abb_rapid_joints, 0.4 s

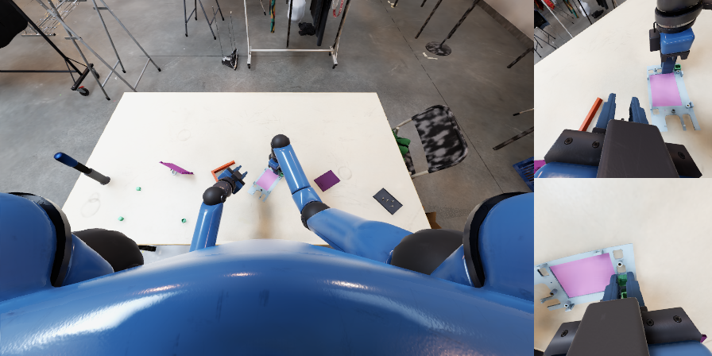R joints -19 21 73 0 -94 -32, 541 -53 19, 0 0 -100, 78 -62 0, 16. L joints -9 -20 121 13 -47 -48, 478 115 121, 76 -29 -58, -58 -69 -43, 27. Torso joints 676. Base. Head 0 63. Camera 93 0 822, 45 0 -89, 0 -100 0
T_ROB_R: MoveAbsJ [-19.4,21.4,72.9,0.1,-93.7,-32.2], vmax, fine, tool0;
T_ROB_R: g_MoveTo 15.8;
T_ROB_L: MoveAbsJ [-8.8,-19.8,120.6,13.5,-47.3,-47.6], vmax, fine, tool0;
T_ROB_L: g_MoveTo 26.7;
Set_torso [676.1];
Set_base [0.0,0.0,0.0];
Set_head [0.0,63.3];

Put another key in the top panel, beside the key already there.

T_ROB_R: MoveAbsJ [-19.4,21.4,72.9,0.1,-93.6,-32.2], vmax, fine, tool0;
T_ROB_R: g_MoveTo 30.8;
Set_base [0.0,-0.1,0.0];
Set_head [0.1,63.3];
